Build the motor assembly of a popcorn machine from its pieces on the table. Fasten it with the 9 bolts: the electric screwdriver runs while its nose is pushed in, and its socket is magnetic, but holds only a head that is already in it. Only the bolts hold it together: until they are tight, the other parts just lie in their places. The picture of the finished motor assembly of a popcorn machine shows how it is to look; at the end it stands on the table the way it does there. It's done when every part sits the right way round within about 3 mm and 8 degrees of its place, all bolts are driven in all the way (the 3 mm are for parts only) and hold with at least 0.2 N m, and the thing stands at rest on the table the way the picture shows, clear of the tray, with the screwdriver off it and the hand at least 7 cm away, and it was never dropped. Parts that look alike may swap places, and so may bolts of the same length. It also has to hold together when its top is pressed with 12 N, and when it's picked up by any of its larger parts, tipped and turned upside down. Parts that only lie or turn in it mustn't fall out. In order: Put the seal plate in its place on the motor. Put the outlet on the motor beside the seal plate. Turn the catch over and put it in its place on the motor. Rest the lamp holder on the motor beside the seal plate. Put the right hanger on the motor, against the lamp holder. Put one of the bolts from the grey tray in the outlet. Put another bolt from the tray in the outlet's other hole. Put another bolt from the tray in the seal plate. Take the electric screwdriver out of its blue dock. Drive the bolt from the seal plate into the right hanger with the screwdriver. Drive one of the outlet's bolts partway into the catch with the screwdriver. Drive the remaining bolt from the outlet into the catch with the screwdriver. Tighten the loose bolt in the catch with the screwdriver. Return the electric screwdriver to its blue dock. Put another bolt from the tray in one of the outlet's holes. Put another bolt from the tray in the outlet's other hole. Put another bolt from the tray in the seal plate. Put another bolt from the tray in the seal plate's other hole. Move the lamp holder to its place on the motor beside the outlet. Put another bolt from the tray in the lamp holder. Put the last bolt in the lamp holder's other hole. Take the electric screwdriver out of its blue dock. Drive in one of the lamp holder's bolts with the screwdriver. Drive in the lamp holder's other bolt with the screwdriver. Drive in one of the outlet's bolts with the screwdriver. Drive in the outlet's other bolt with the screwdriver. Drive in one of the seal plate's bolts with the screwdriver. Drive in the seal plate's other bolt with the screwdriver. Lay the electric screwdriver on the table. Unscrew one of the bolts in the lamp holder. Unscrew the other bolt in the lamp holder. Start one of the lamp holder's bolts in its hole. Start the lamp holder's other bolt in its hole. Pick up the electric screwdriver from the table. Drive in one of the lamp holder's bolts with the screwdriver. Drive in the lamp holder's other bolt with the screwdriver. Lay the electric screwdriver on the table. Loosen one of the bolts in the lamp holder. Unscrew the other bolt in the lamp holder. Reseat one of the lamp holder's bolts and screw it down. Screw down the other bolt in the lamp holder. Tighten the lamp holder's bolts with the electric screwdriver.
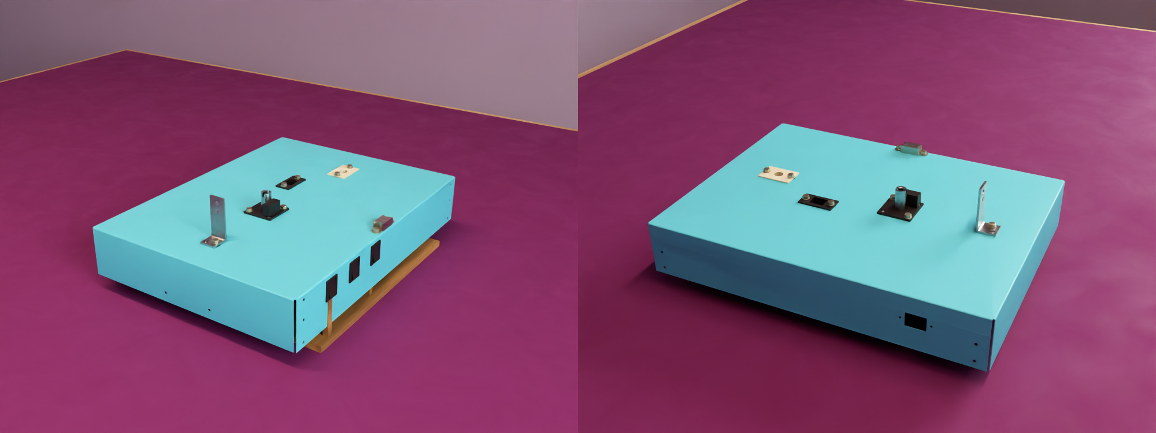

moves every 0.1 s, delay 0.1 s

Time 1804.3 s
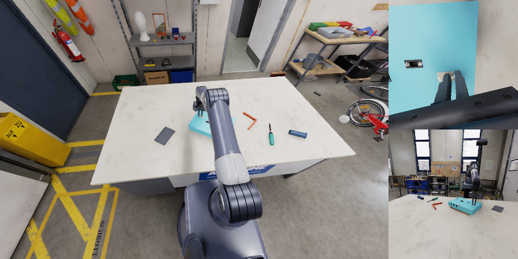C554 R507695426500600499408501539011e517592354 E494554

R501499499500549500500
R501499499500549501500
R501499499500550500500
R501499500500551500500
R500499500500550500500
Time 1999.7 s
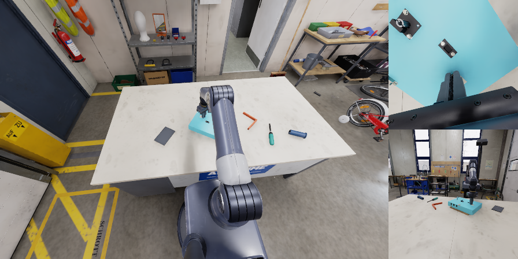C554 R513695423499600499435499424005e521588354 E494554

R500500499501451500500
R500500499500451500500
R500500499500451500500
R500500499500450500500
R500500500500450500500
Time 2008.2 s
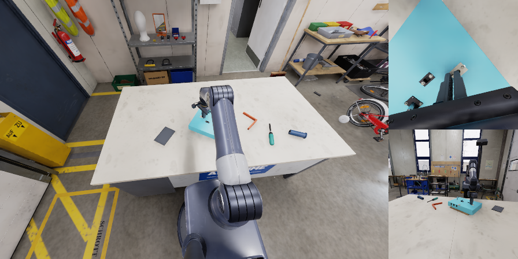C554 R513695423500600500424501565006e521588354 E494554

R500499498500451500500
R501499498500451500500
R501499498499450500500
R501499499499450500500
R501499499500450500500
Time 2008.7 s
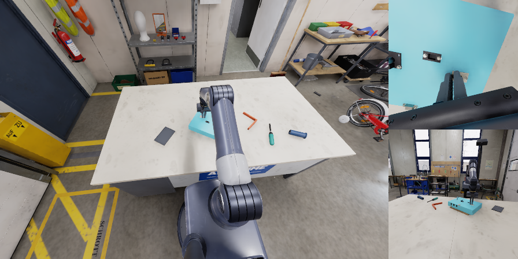C554 R517693421500600500403500476006e524586351 E494554

R501499499500450500500
R501499499500451500500
R501499499500451500500
R501499499500450500500
R501499499500450500500
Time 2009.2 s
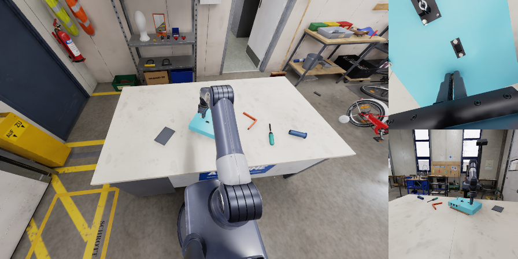C554 R513695423499600500454499411006e521588354 E494554

R501499499500451500500
R501499499500450500500
R501499500500451500500
R501499500500450500500
R501499500500450500500
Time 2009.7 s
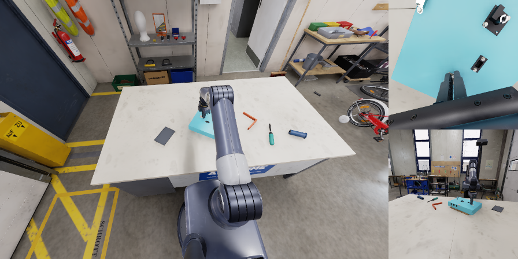C554 R513695423500600499554499416006e521588354 E494554

R501499500500461500500
R501499500500482500500
hold
hold
hold
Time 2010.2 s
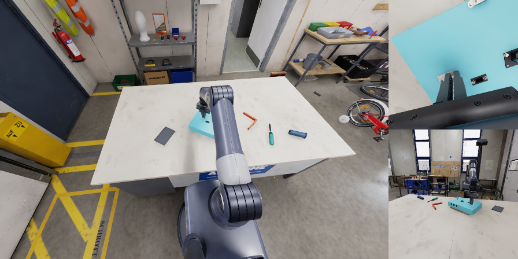C554 R513695423500600499586499448006e521588354 E494554

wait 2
R501499500501500501514
R501499500501501501506
R501499500500501500500
hold
R499499499500502500500
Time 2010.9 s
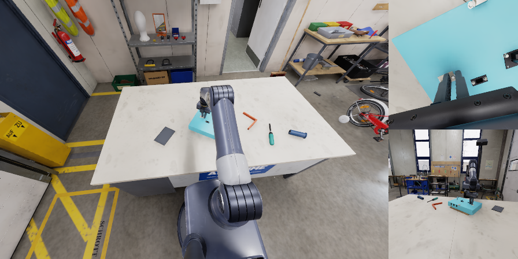C554 R513695423500600499585500448012e521588354 E494554

R500499499500517500500
R500499499500537500500
R500499499500547500500
R500499499500549500500
R501499499500549500500
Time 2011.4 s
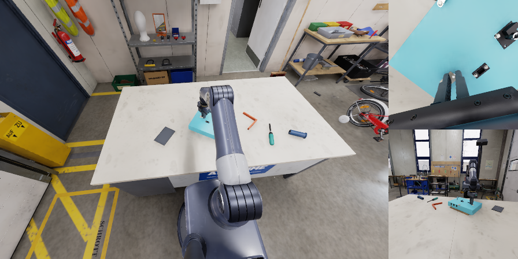C554 R513695423500600499545499411012e521588354 E494554

R501500500500550500500
R501500500500550500500
R501499499500550500500
R501499499500550500500
R500499499501549500500
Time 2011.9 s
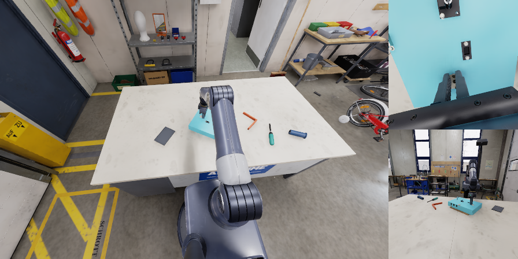C554 R514695423500600499461499408012e521588354 E494554

R501500499500550500500
R501499500500550500500
R501499500500550500500
R501499499500549500500
R501499498500550500500
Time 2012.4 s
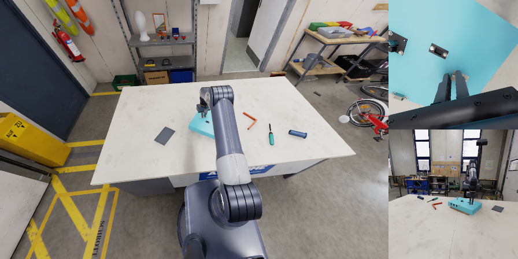C554 R514695423500600499402500478012e521588354 E494554

R500499498500550500500
R500499499501549500500
R500499499501549500500
R500499499500549500500
R500499499500549500500
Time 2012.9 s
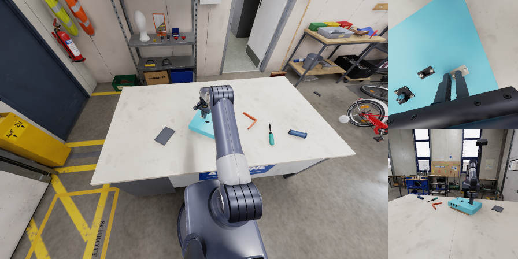C554 R514695423500600500432500574012e521588354 E494554

R500500499500550500500
R500499500500548500500
R501499500500532500500
R501499499501512500500
hold
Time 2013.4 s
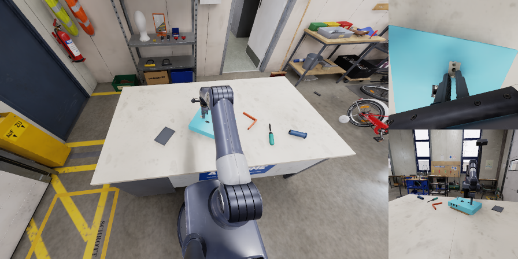C554 R513695423500600499502501600012e521588354 E494554

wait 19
R500499499
hold
hold
R500499499
hold
hold
hold
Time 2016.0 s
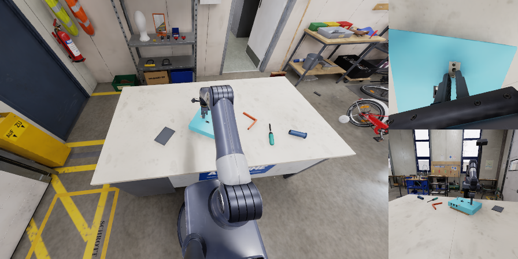C554 R513695423501600500502500600012e521588354 E494554

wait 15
R500499499500500500488
hold
hold
hold
hold
hold
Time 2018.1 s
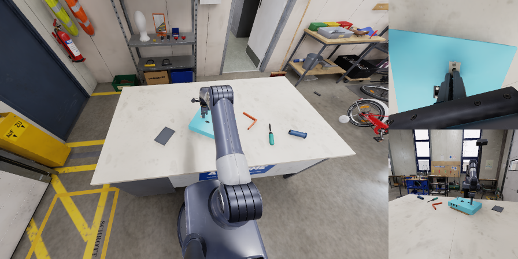C554 R513695423501600500502500600005e521588354 E494554

hold
hold
hold
hold
hold
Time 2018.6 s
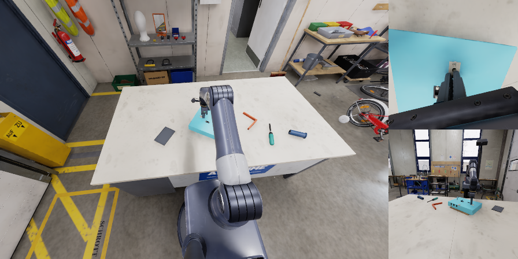C554 R513695423501600500502500600005e521588354 E494554

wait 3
R501500499500490501500
R501500499500471501500
R501500499500456500500
R501500499500451499500
R501500499500451500500
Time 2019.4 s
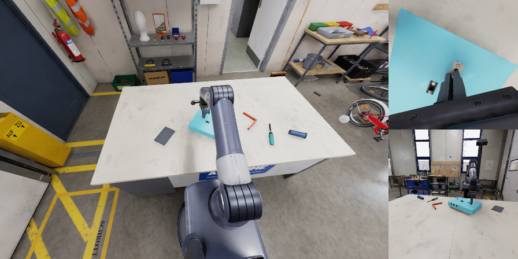C554 R513695423500600500464500593005e521588354 E494554

R501500499500450500500
R501500500500450500500
R501500500500450500500
R501500500500450500500
R501500500501450500500
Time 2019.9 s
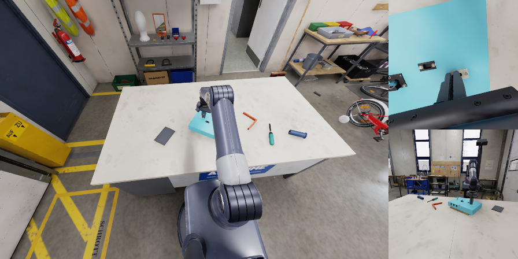C554 R513695423500600499401500516005e521588354 E494554

R501500500501450500500
R501500500500451500500
R500500500500450500500
R500500500501451500500
R500500500501450500500
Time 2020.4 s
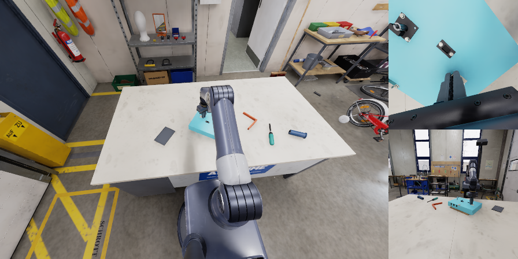C554 R514695423499600499423499436005e521588354 E494554

R500499500501449500500
R500499500500450500500
R500500499500451500500
R500500499501451500500
R500500499501451500500
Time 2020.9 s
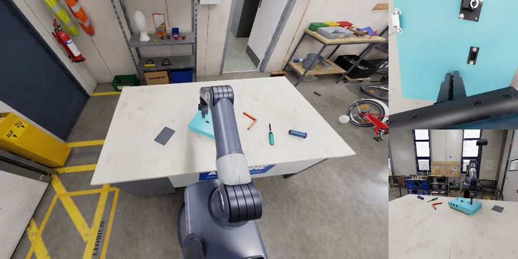C554 R513695423500600499508499400005e521588354 E494554

R500499499500450500500
R500499498500451500500
R500499498500460501500
R500499498499479501500
hold
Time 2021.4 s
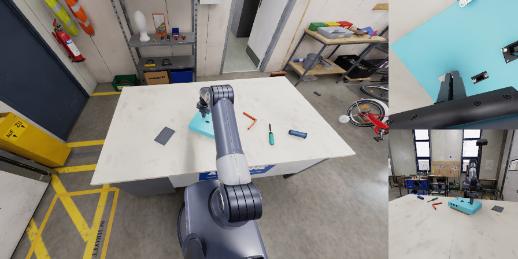C554 R517693421500600499585500447005e525586351 E494554

R500499498500500500500
hold
hold
hold
hold
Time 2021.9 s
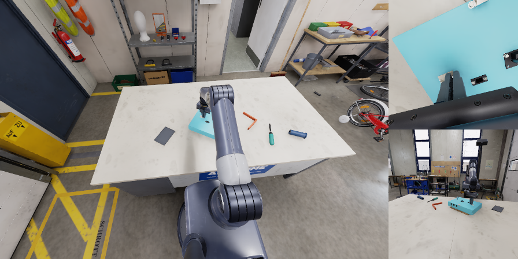C554 R517693421500600500586500448005e525586351 E494554

R500499498499501500514
R500499498499501500507
hold
R500500499
R500500499500504500500
